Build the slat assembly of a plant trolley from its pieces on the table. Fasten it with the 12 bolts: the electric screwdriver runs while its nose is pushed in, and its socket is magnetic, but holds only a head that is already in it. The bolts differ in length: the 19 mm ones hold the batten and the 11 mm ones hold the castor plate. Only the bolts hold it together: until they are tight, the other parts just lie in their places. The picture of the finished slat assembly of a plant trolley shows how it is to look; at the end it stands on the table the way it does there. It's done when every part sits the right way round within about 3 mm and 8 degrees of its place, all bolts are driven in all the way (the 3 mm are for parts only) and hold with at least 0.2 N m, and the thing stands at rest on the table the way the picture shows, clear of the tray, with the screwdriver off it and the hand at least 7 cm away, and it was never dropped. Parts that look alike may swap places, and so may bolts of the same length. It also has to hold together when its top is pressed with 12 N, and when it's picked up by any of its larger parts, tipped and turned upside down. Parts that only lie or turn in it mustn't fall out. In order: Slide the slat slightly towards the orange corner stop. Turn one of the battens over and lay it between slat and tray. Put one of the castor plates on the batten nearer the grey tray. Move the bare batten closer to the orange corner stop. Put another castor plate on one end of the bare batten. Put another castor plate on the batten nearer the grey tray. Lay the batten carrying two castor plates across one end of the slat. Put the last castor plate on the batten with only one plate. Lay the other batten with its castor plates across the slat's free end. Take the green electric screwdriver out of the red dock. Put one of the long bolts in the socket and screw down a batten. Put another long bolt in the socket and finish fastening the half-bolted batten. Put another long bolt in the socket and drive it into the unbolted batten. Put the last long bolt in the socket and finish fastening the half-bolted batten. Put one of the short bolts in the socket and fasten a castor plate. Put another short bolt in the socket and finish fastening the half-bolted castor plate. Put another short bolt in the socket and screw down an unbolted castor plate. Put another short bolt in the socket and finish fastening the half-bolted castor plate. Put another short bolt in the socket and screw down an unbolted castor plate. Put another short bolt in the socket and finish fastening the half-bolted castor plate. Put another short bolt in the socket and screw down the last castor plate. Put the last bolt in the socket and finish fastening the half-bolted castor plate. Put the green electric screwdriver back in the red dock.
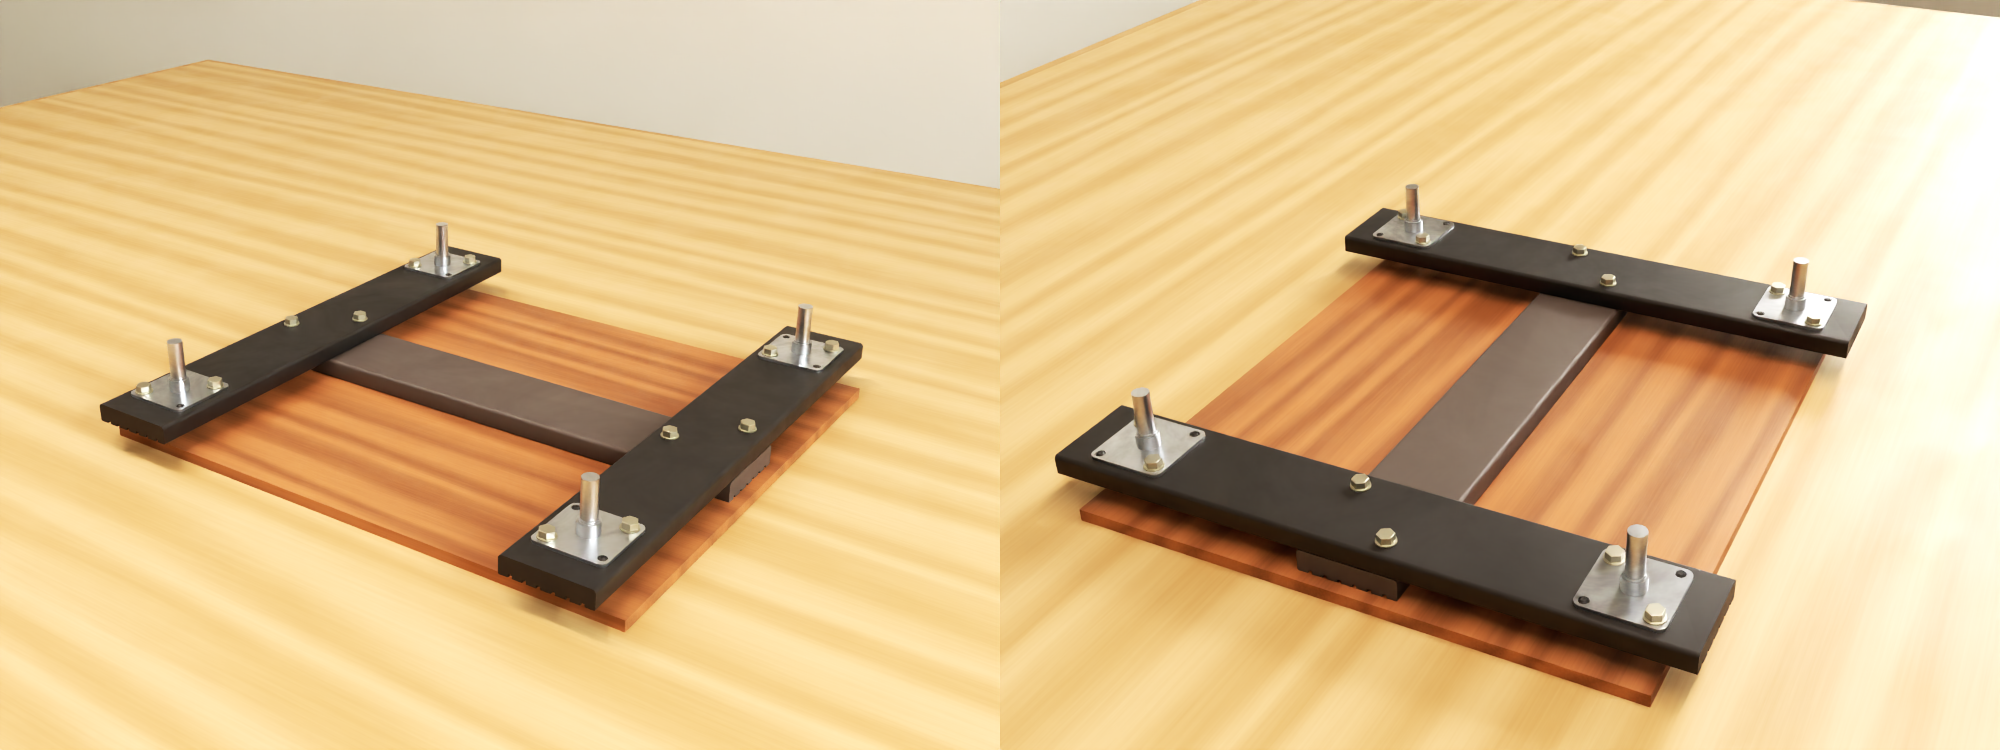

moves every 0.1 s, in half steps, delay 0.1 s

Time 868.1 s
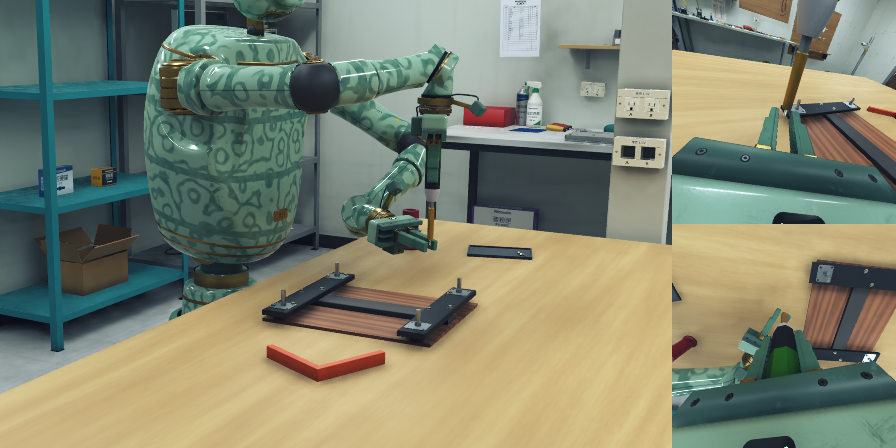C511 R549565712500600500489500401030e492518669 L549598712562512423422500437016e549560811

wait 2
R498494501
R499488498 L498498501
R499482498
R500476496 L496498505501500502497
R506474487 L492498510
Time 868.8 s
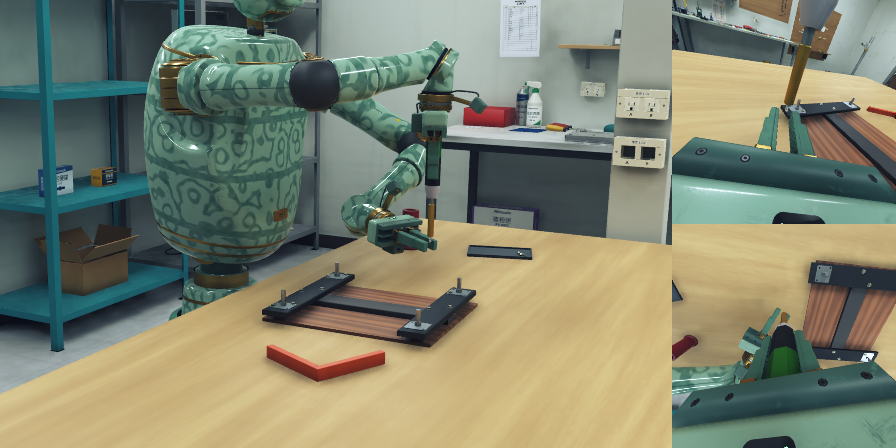C511 R549563712500600500489500401030e491516669 L549598712562512423422500437015e549560811

R515476472 L493496519497498507500
R527486450 L499500529494496520500e510500527
R536496430 L513502539488492538500
R543502414 L529506546483488556500
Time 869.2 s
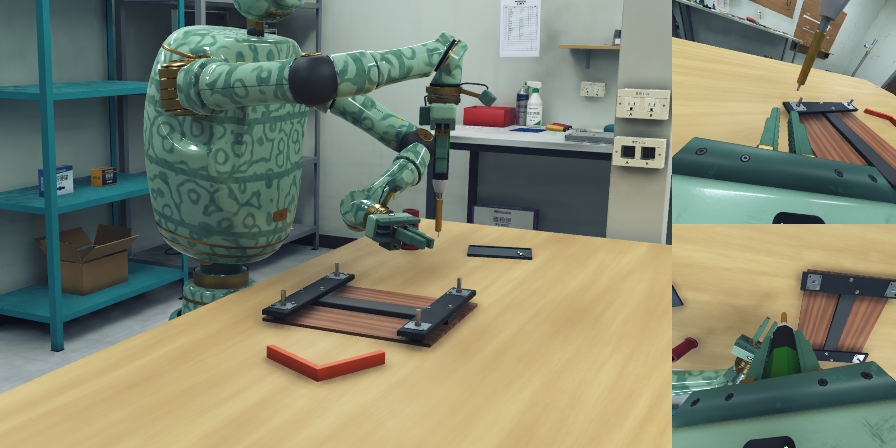C511 R553559704499600500489500401030e491515669 L549598717562517423424490436013e550560814

R543504411 L544506551478482570500
R537512420 L550506556476476579500e510474576
R532520435 L554508560477470583500
R521530458 L556510559477464580500
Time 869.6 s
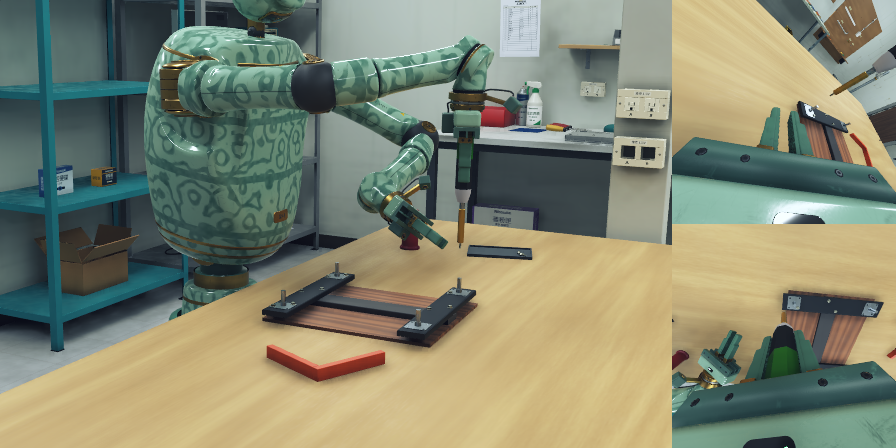C511 R562562687499600501489500401030e492517670 L558600728559537428450446432013e552557828

R512540478 L556510559479460579500
R504548491 L556510559481456578500e502468553
R501548497 L555510558481452576500
R498544501 L554512556485446573500
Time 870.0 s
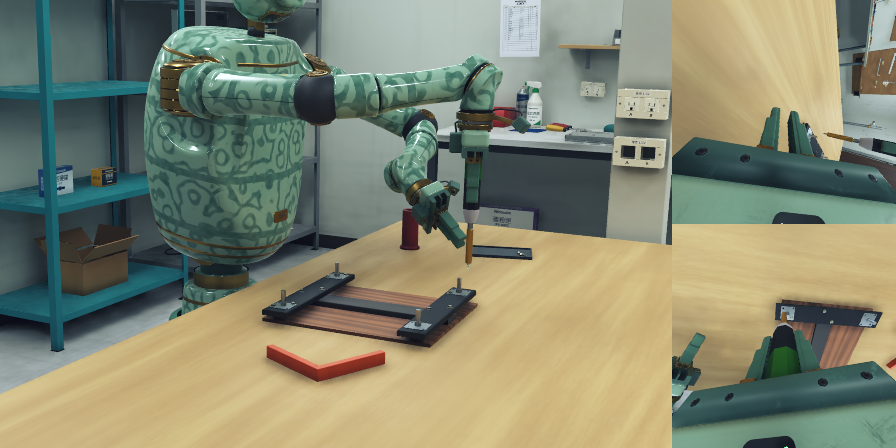C511 R564571682500600500489500401030e493523671 L570602740551559438510424436013e552552842

R499536503 L552510557487442570500
R499524503 L552506560490438567500
R498512501 L551506562493436564500
R498504501 L554506563496432561500e507468507
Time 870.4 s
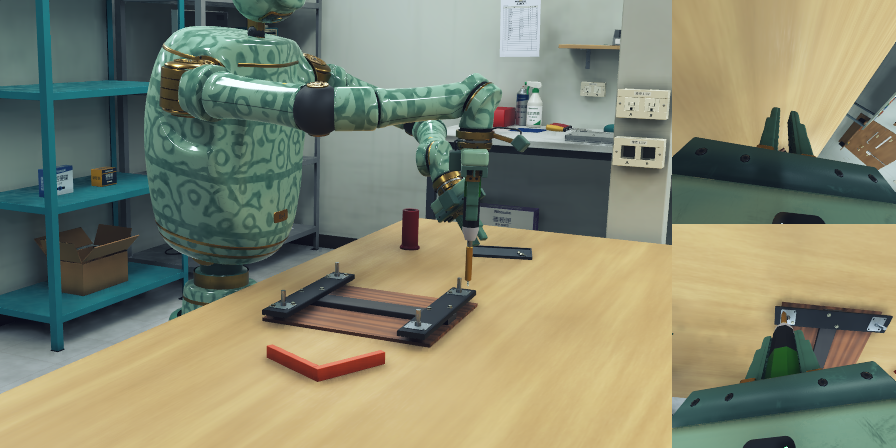C511 R564578683500600500489500401030e493527671 L581604751540577451569439461013e553546848

L553508561498428558500
L556506562501426554500
L553506561503424550500
L551506562505422546500
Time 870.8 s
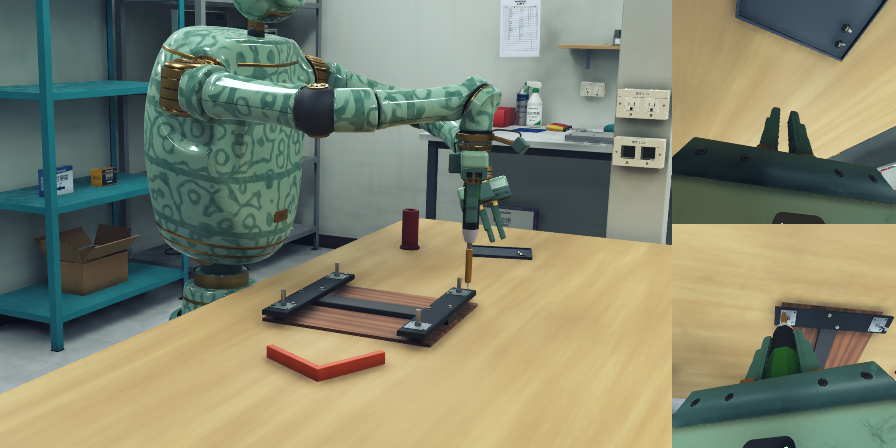C511 R564579682500600500489500401030e493528671 L593605764527591468596474506013e554541849

L550506561511420543500
L551504558515418538500
L548504555516418533500
L544508551517426527500e515486448
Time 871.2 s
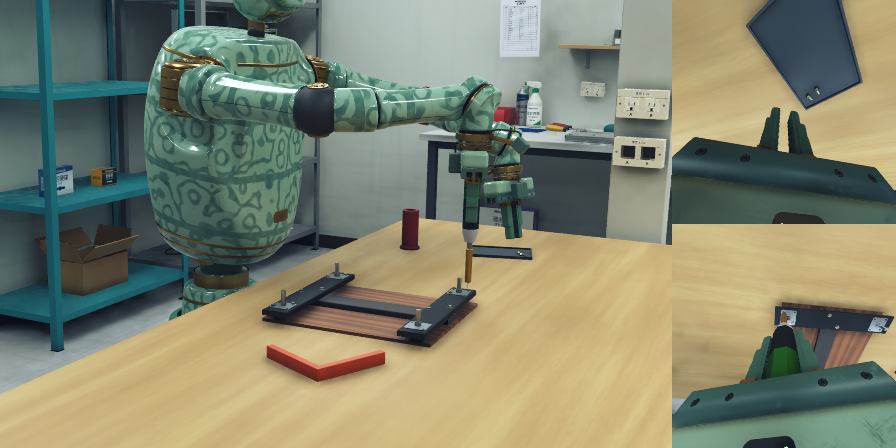C511 R564579683500600500489500401030e493528671 L604607777511598486580499560013e556538844

L538516545516438521500
L526518531513458513500
L514522519509474506500
L505520511
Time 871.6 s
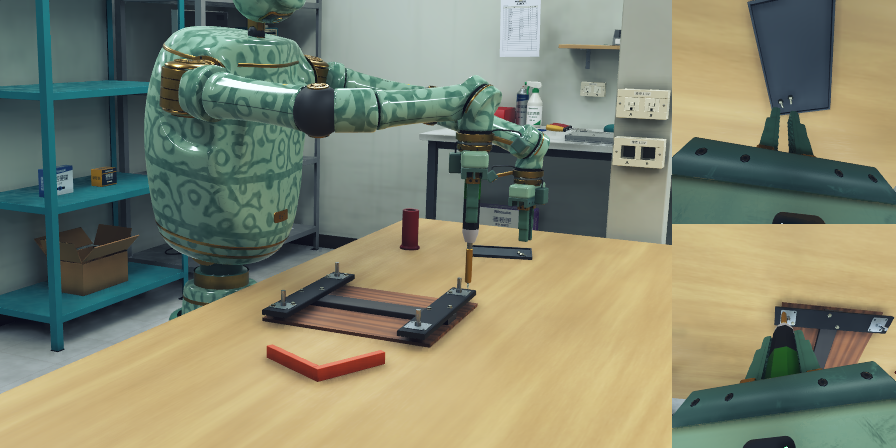C511 R565579682500600500489500401030e493528671 L611610784500600498551501586013e559537834

L500516504
hold
hold
hold
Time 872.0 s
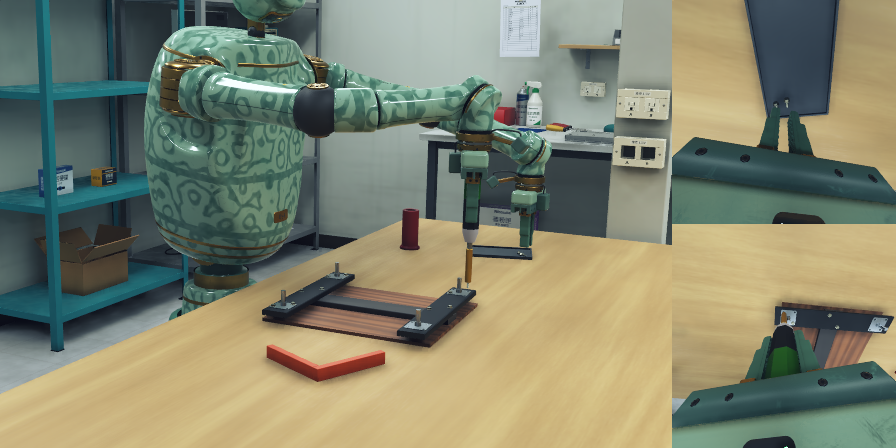C511 R564579683500600500489500401030e493528671 L612613785500600500548501588013e558539831

L498498501500500500500
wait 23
R498500501
R498502501
R498502501
R498502501
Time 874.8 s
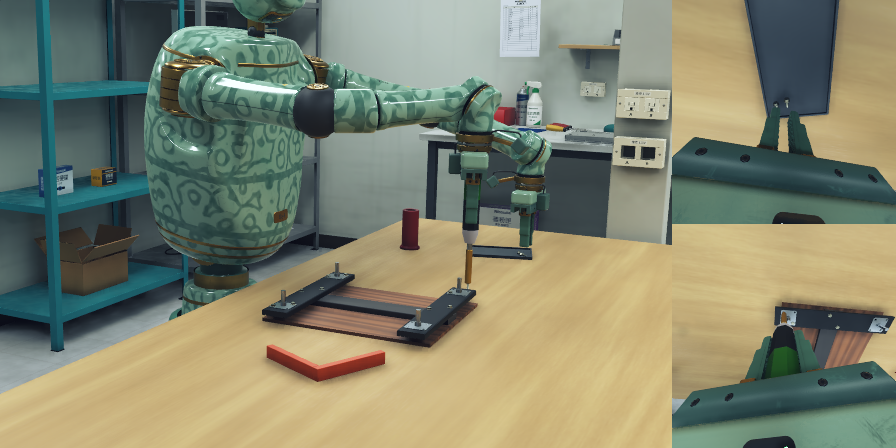C511 R564579683500600500489500401030e493528671 L612613785500600500548501588013e558539831

R498502501
R500502500
R500502500
R498502501
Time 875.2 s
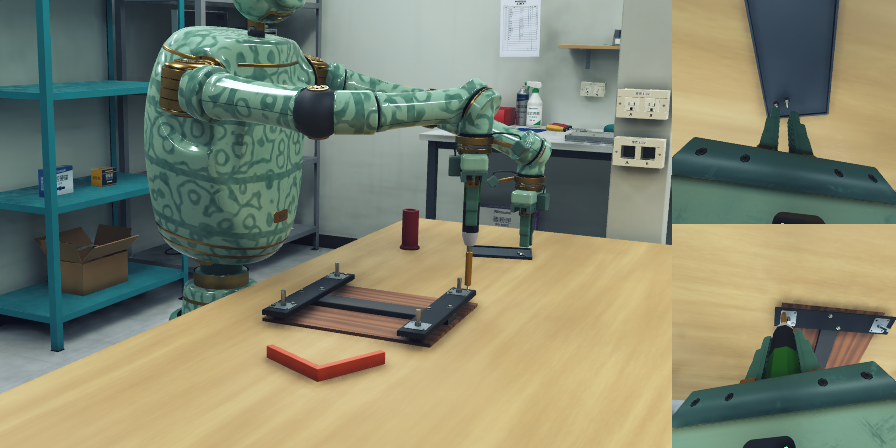C511 R565580682500600500489500401030e493529671 L612613785500600500548501588013e558539831

R498504501
R498498501
hold
hold
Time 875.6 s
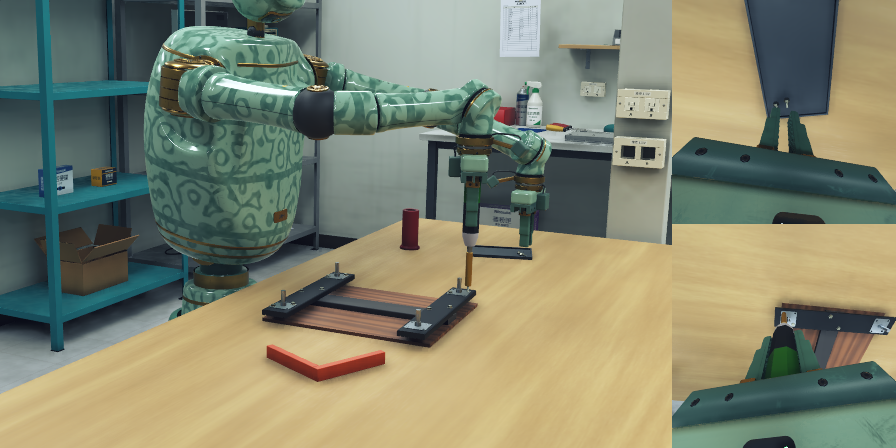C511 R565580683500600500489500401030e493529671 L612613785500600500548501588013e558539831

hold
hold
hold
hold
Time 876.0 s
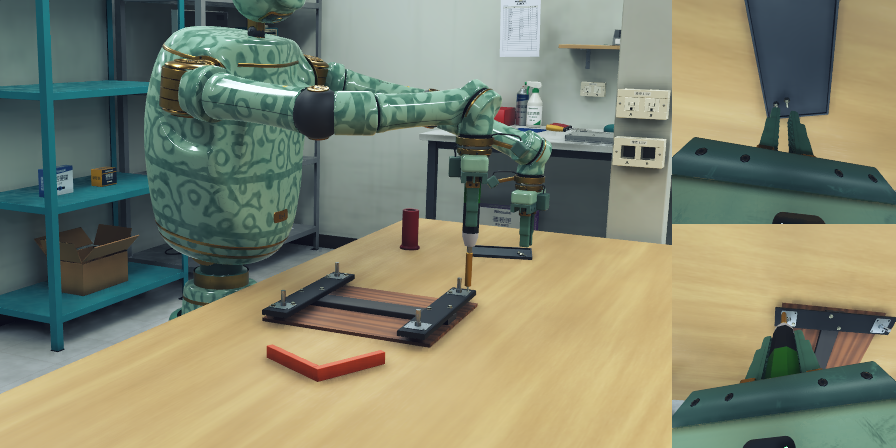C511 R565580683500600500489500401030e493529671 L612613785500600500548501587013e558539831

hold
hold
R498496501
R499498503
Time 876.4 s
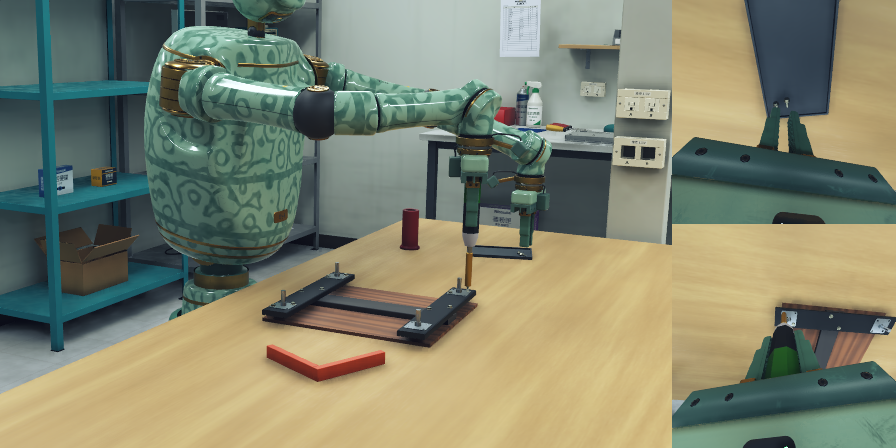C511 R565580683500600500489500401030e493529671 L612613785500600500548501588013e558539831

R500498504
R498498504
R496496500
R494496499
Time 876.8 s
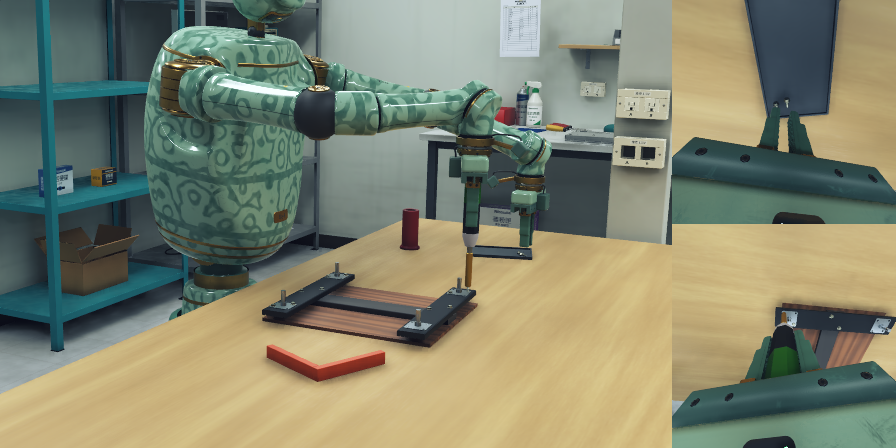C511 R565581683499600499489499401030e493529671 L612613785500600500548501588013e558539831

R496498498
R498498497
hold
R502496499
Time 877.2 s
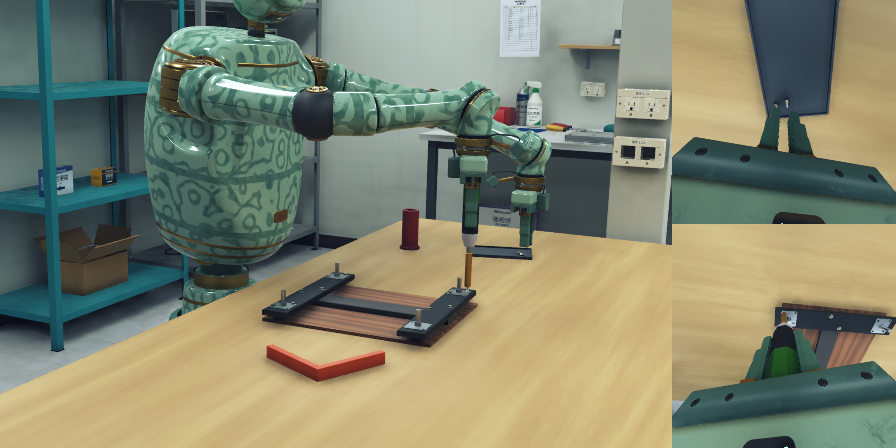C511 R564581683500600500489500401030e493529670 L612613785500600500548501588013e558539831

R503496501
hold
R501498502
R500498504
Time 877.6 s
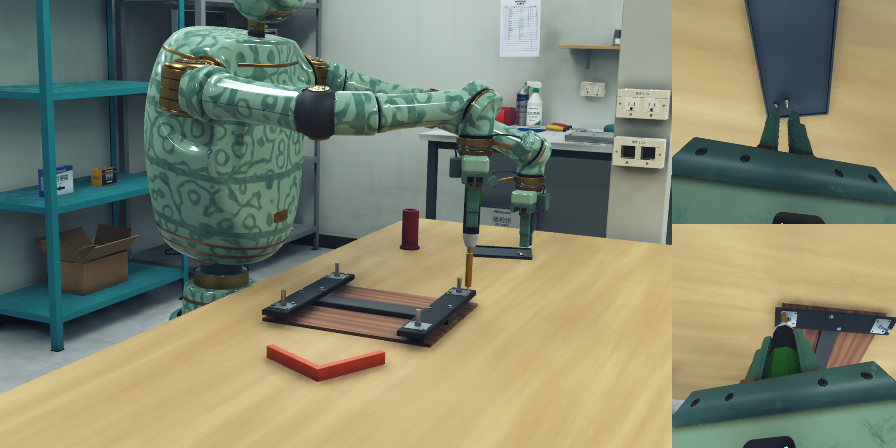C511 R565581683499600500489500401030e493529671 L612613785500600500548501587013e558539831

R498498504499500498500
R498498501
R496500498
R497500499
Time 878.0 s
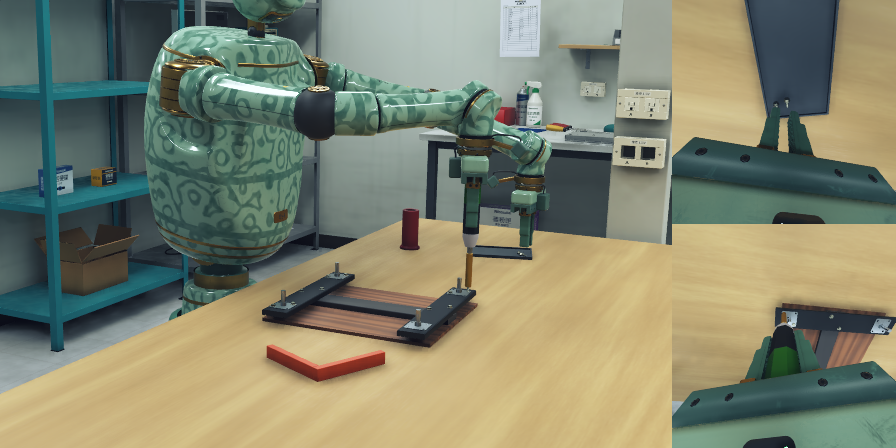C511 R565581683500600500489499401030e493529671 L612613785500600500548501587013e558539831

R498502501
R498502501
R498502501
R498502501
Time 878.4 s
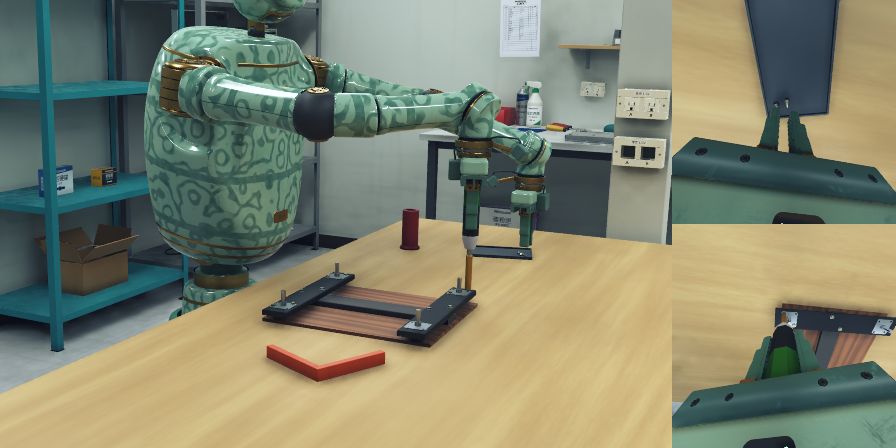C511 R565582683500600500489500401030e493530671 L612613785500600500548501588013e558539831

hold
R500504500
hold
R498504501
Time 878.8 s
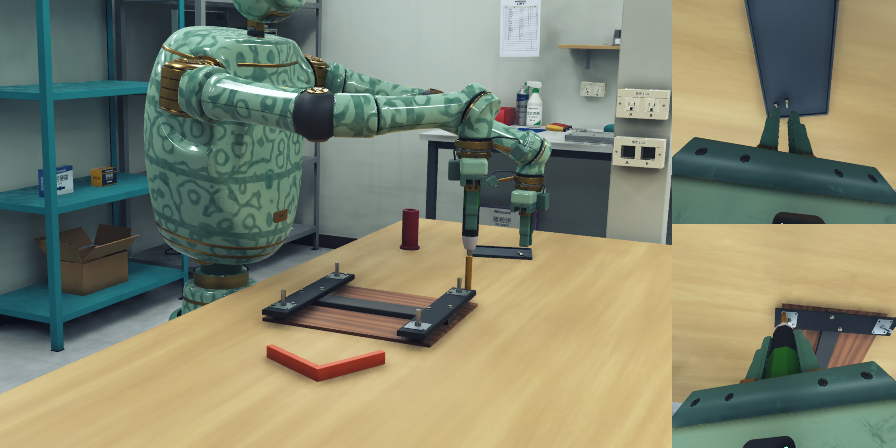C511 R565582683500600500489500401030e493530671 L612613785500600500548501588013e558539831

R498496501
hold
hold
hold
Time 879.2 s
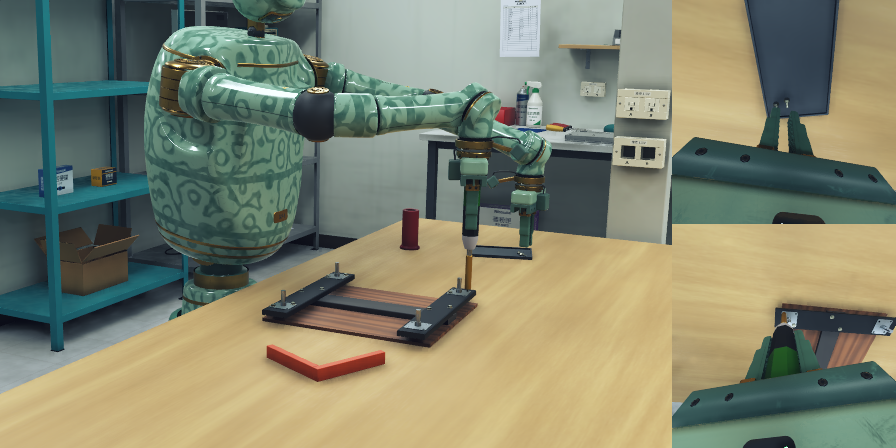C511 R565582683500600500489500401030e493530671 L612613785500600500548501587013e558539831

hold
hold
hold
hold
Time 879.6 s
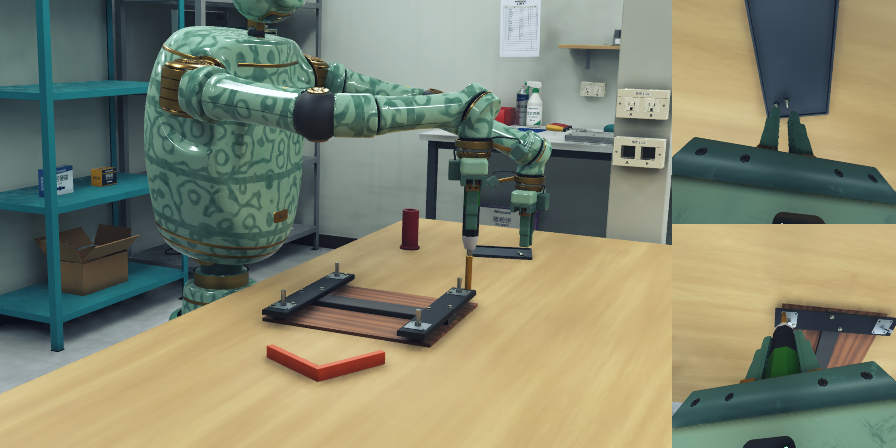C511 R565582683500600500489500401030e493530671 L612613785500600500548501587013e558539831

R497500499
R497504499
R498506501
R500506500
